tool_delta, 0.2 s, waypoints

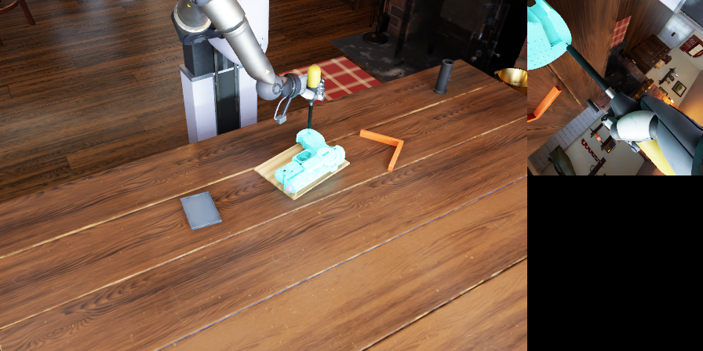R 191 708 1142, 97 22 -7, 3 17 98, 0, tips 31 50 88, 16 28 67, 5 26 65, -7 22 62. Base. Camera 884, 1 67 74, 100 -1 0

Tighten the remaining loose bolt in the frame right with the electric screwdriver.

R503501500499500501500t498511494i500509474m500509476r499514477 B500499500
